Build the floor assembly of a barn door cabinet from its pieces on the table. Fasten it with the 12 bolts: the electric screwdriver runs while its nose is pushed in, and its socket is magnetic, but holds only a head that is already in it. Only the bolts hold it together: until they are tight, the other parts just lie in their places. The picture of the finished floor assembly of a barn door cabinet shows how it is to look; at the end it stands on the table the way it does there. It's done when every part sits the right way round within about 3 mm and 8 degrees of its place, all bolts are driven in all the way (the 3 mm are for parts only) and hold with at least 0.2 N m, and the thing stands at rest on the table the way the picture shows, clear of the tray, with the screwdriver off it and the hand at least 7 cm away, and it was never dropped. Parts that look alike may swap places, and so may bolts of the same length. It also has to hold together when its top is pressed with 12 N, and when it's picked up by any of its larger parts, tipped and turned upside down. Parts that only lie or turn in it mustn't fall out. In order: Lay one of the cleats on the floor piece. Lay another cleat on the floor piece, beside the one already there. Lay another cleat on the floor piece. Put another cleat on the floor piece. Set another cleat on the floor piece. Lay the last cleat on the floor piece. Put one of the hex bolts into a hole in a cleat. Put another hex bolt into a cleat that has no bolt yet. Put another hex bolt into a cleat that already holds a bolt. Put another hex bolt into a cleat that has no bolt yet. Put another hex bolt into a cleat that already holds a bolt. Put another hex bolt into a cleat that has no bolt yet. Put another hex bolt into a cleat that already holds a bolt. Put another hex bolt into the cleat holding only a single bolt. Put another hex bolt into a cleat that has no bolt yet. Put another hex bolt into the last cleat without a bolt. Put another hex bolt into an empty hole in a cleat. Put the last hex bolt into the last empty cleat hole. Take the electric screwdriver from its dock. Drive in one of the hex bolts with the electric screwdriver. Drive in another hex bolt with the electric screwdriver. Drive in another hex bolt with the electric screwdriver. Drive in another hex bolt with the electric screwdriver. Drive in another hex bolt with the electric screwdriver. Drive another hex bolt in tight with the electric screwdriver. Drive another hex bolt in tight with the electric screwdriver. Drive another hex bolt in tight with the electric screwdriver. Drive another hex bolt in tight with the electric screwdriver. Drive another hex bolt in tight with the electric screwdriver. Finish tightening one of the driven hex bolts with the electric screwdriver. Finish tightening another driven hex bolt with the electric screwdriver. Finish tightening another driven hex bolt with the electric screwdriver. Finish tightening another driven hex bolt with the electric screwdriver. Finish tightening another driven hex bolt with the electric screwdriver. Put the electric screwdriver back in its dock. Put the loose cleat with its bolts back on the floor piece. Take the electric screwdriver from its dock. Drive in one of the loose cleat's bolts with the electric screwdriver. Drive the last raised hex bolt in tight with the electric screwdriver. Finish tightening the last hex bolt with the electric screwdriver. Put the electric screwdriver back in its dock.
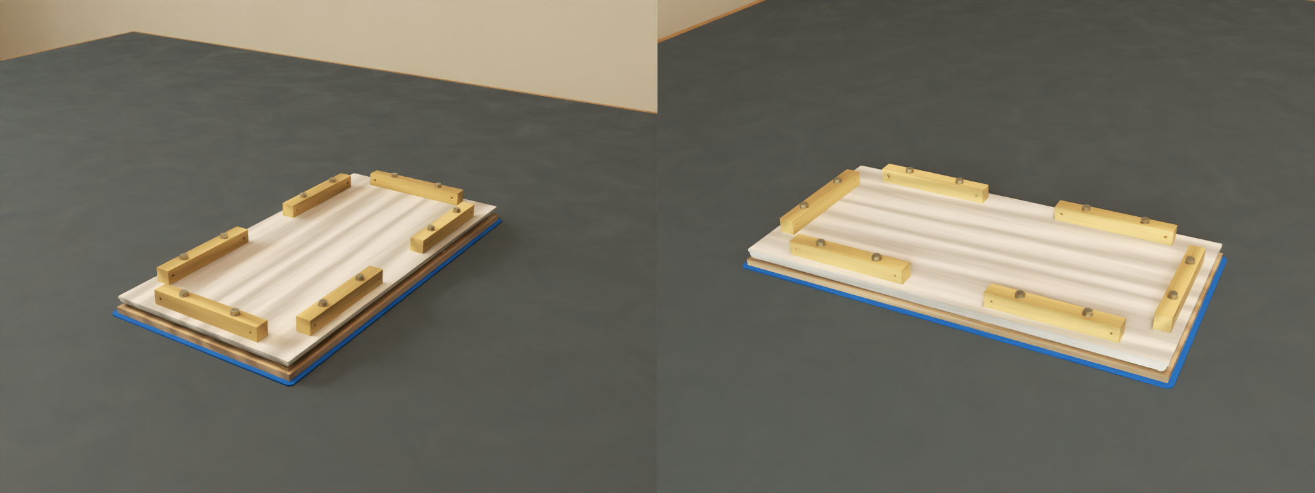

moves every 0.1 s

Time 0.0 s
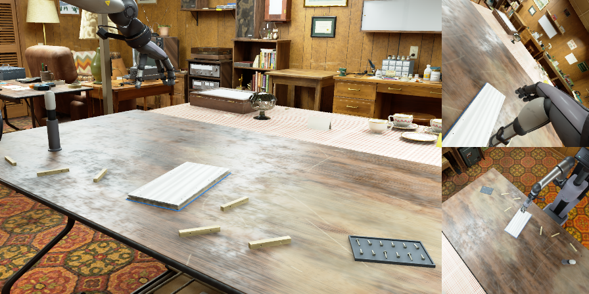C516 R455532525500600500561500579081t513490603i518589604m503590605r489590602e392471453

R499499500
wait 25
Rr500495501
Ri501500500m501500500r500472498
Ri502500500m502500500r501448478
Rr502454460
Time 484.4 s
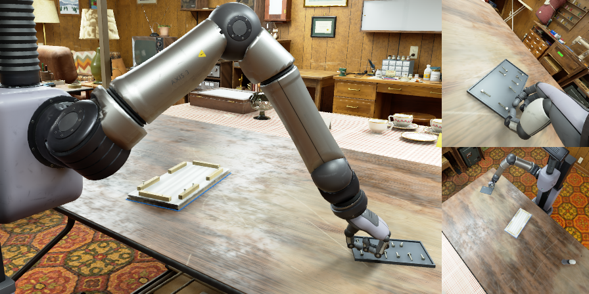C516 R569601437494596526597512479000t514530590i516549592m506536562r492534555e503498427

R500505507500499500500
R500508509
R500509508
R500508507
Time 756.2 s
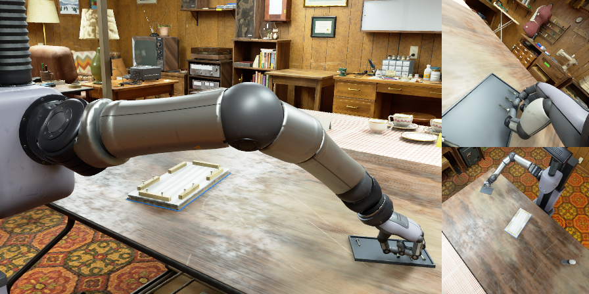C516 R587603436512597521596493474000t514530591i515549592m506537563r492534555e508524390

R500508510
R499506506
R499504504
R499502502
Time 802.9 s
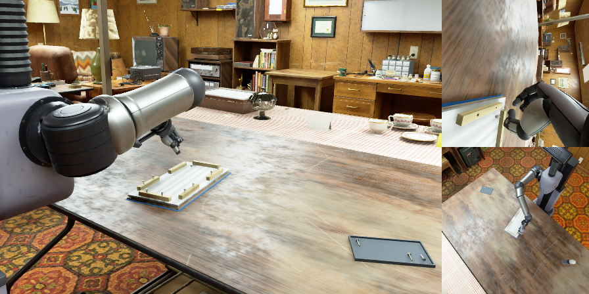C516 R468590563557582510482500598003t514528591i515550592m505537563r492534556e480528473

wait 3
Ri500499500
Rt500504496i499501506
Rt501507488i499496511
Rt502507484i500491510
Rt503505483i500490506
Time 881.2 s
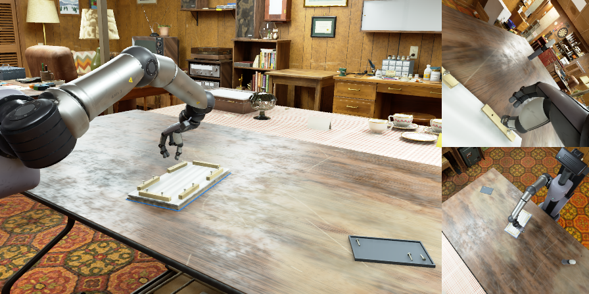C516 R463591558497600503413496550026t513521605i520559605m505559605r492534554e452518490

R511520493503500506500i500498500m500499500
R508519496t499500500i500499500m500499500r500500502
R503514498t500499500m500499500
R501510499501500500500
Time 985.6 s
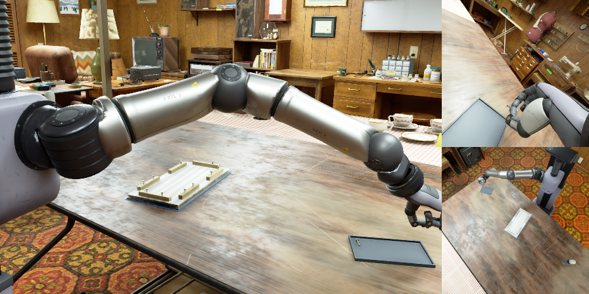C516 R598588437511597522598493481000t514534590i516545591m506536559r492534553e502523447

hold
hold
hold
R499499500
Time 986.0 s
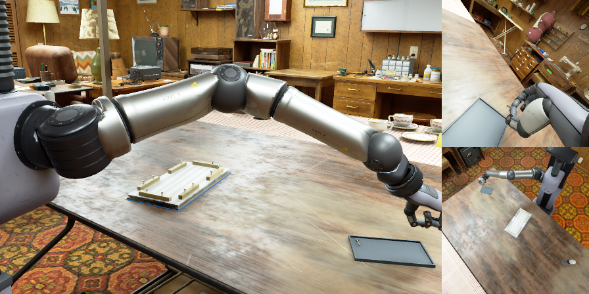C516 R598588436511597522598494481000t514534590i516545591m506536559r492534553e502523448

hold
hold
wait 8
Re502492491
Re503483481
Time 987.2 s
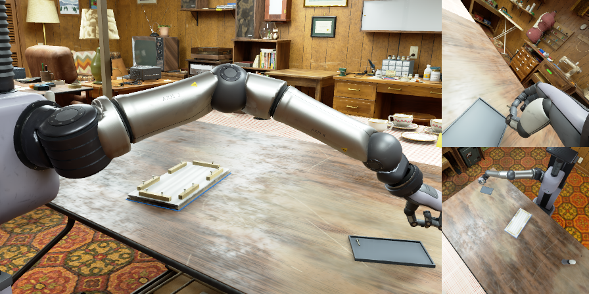C516 R598588436511597522598493481000t514534590i516545591m506536559r492534553e502523447

Re504478472
Re504479468
Re504483468
Re503486470
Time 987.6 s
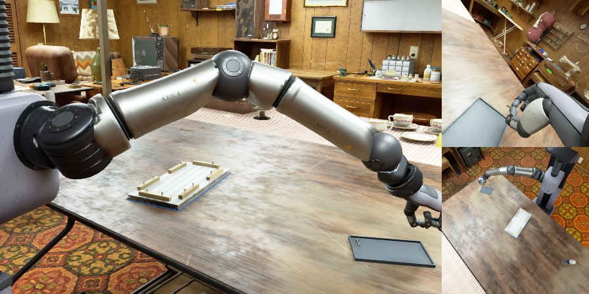C516 R598588436511597522598494481000t514534590i516545591m506536559r492534553e503516438

Re503490473
Re503493476
Re503495478
Re502497479
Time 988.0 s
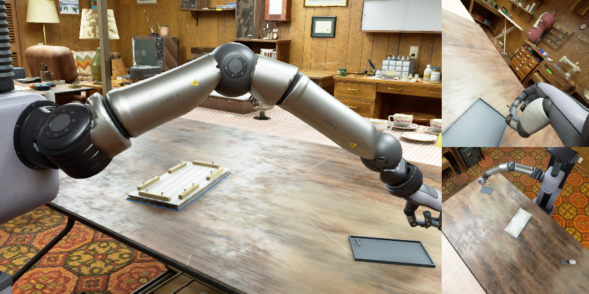C516 R598588436511597522598494481000t514534590i516545591m506536559r492534553e504513431

Re502498481
Re502500482
Re502500483
Re502501484
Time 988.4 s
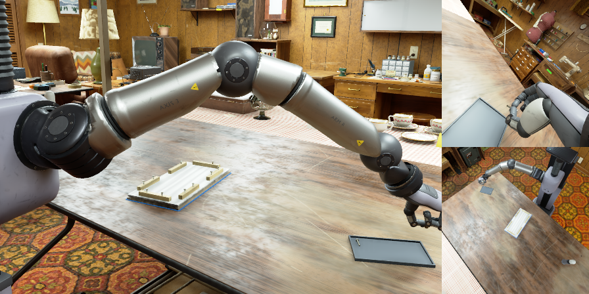C516 R598588436511597522598494481000t514534590i516545591m506536559r492534553e504512425

Re502501484
Re502502484
Re502503483
Re502504483
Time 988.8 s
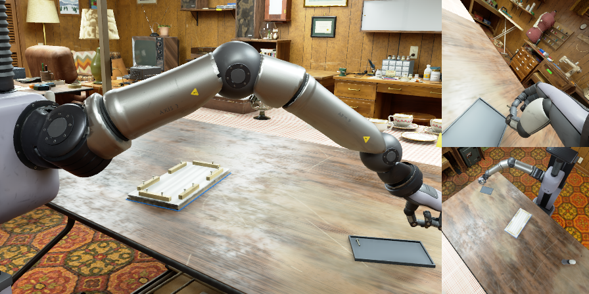C516 R598588436511597522598494481000t514534590i516545591m506536559r492534553e504512420

Re502504482
R499498500
R498496500
R495492504497500500500
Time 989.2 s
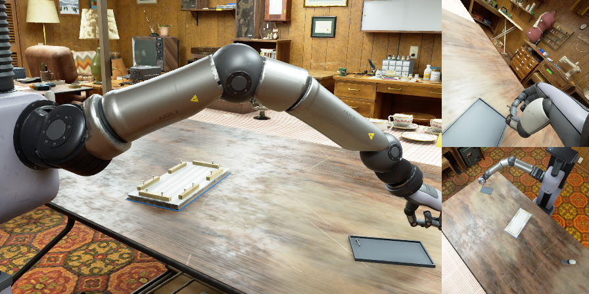C516 R598588436511597522598494481000t514534590i516545591m506536559r492534553e505513416

R490489508494501502500
R481486517490501503500e489480527
R472487525486501504500
R462489533485501504500
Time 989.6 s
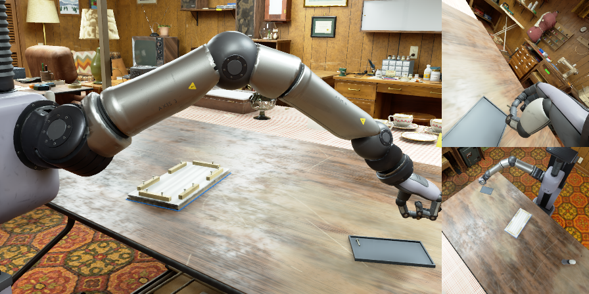C516 R593585440508599514598494481000t514534590i516545591m506536559r492534553e502507423

R455492538485500504500
R451494542487500504500
R449496542488499503500
R449498542490498503500
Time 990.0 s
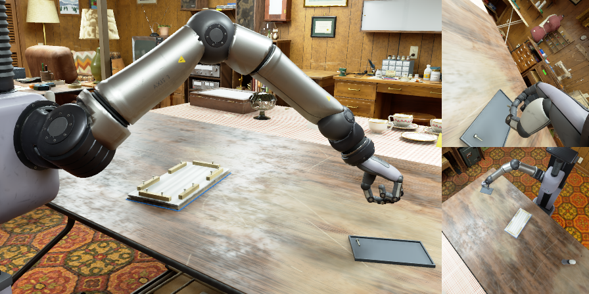C516 R579583452505600499598495482000t514534590i516545591m506536559r492534553e492499441

R449499542490497503500e466488541
R451500543491496503500
R452500543491496503500
R452501543492495502500
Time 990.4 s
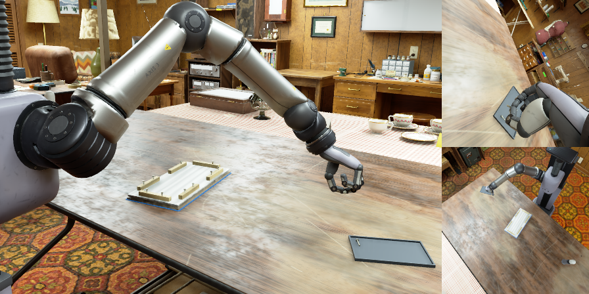C516 R564583465502599489599496485000t514534590i516545591m506536559r492534553e482496453

R451501542492495502500
R450502541492494502500
R450503541492494502500
R450503540493493502500
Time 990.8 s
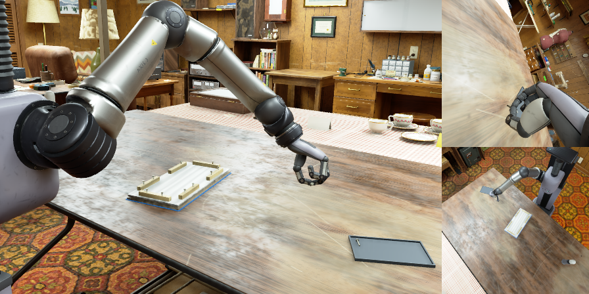C516 R549583478501598481600497492000t514534590i516545591m506536559r492534553e470495463

R451502540493492501500e468500517
R451502540493492501500
R451502541493491501500e474501512
R451502541492490501500
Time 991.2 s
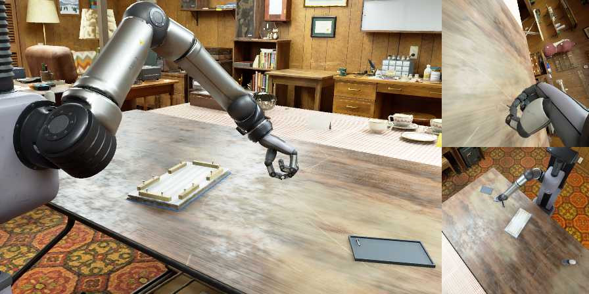C516 R534584490502596473600498500000t514534590i516545591m506536559r492534553e460496468

R450503542492490500500
R449503542492489500500
R449503543493489500500e478506510
R449503543493487500500e488504506
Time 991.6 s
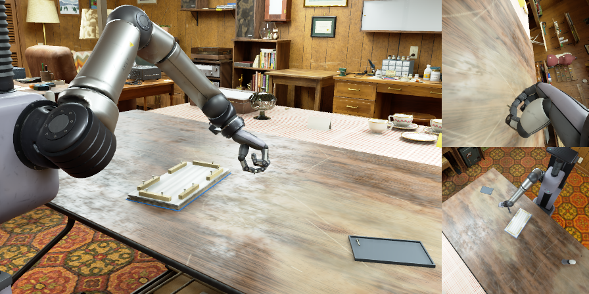C516 R519585504505594465599499512000t514534590i516545591m506536559r492534553e451498473

R450503543493487500500e498503503
R450503542492486499500e500506505
R451504542492485499500e501510507
R451505542492484498500e500513509
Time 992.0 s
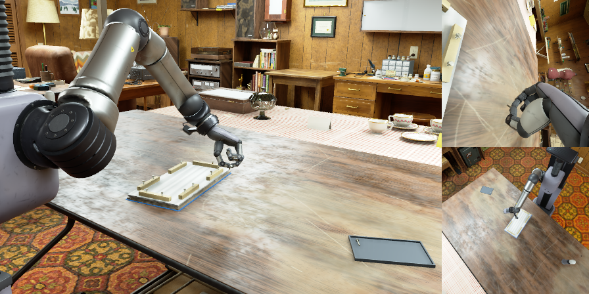C516 R504587517512590459596500527000t514534590i516545591m506536559r492534553e450499474

R452505542492483498500e499516511
R452506541492481498500e501518512
R452506541492480497500e501521513
R453506540493479496500e499523514
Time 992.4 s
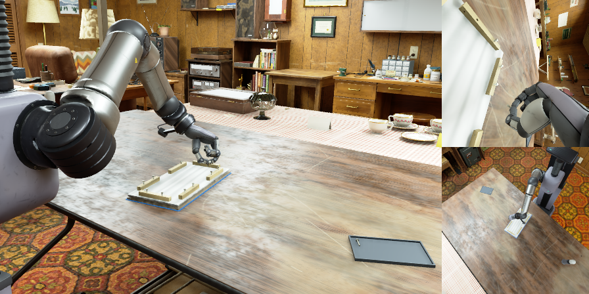C516 R490588530522586454589501545000t514534590i516545591m506536559r492534553e451505478

R455505539493478496500e497525514
R458505536493477495500e497525513
R461506533493477495500e497524512
R465506529493476494500e497522510
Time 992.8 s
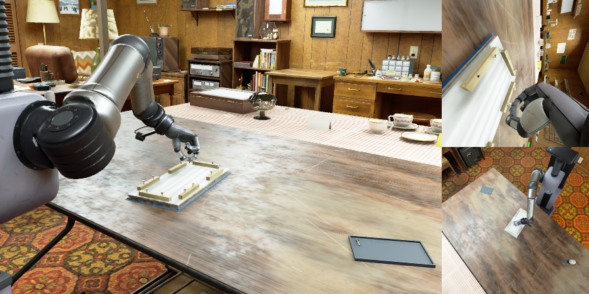C516 R477590542538581454576501565000t514534590i516545591m506536559r492534553e450513482

R469507525494476494500e497519509
R473507521494476494500e497516506
R477506517495476493500e499511504
R481506514495476493500
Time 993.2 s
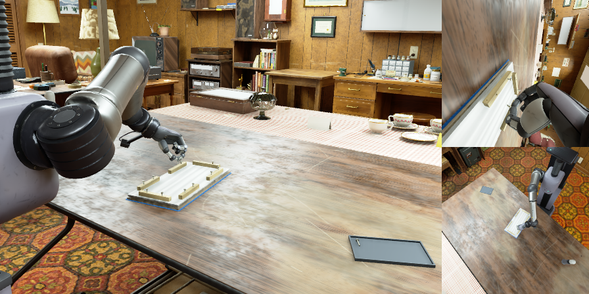C516 R469592549554575461557502582000t514534590i516545591m506536559r492534553e449518485

R484505511496477493500e501502501
R488505508497480494500
R491504506498484495500e506501500
R495502504499489497500
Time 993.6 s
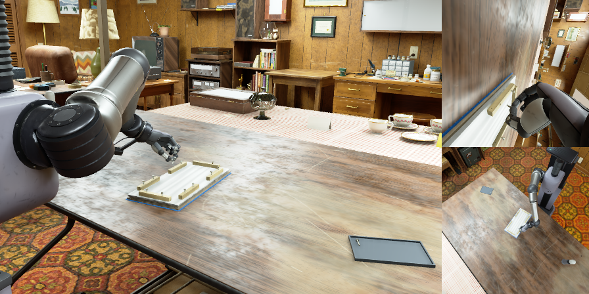C516 R465594553567569471537502593000t514534590i516545591m506536559r492534553e449519485

R497501502
hold
hold
hold
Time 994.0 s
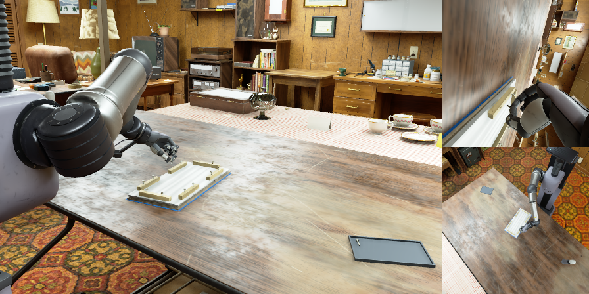C516 R465594554569568475532502595000t514534590i516545591m506536559r492534553e450519485

hold
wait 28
R500500499498500495500e498507502
R500501499496500489500e494515505
R500502498494501482500e492525508
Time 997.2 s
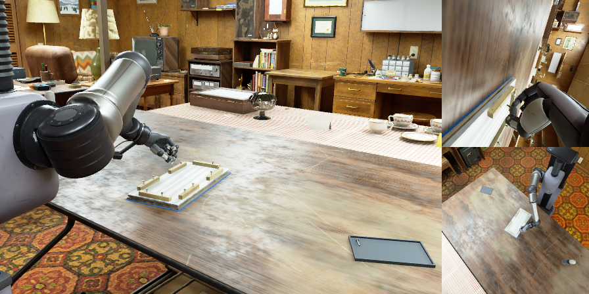C516 R465594553573563473533503595000t514534590i516545591m506536559r492534553e450520485

R499503498493501478500e491531509
R500503498492501477500e490534509
R500503497492501477500e489535507
R500502497494501482500
